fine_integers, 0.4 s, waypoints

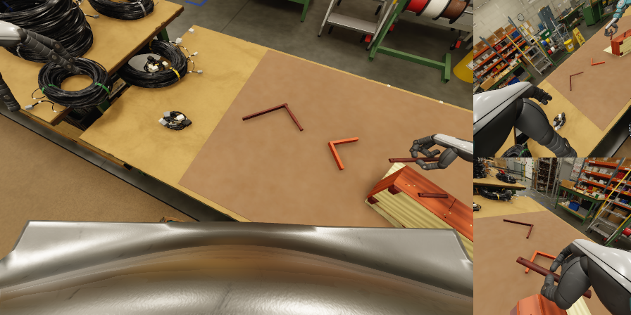R 373 -527 987, -12 42 -90, 99 4 -11, 2, tips 18 34 106, 19 57 108, 7 45 63. L 369 359 1269, -8 -11 -99, -82 58 0, 96, tips 15 12 123, 21 -106 124, 4 -106 125. Base. Camera 84 -1 1542, 46 1 -89, 2 -100 0
37313,-52682,98666,-19189,-19551,-3104,235,1830,3369,10631,1863,5721,10786,656,4488,6269,36929,35859,126870,13822,-26775,965,9600,1517,1196,12310,2118,-10564,12425,408,-10617,12530,0,0,0

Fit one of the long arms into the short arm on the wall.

37339,-52529,98742,-19197,-19560,-3061,0,1789,3709,10418,1917,5320,10553,657,4410,6325,36955,36053,126802,13824,-26780,1010,9600,1517,1195,12311,2121,-10564,12425,408,-10617,12530,-3002,-4414,-499
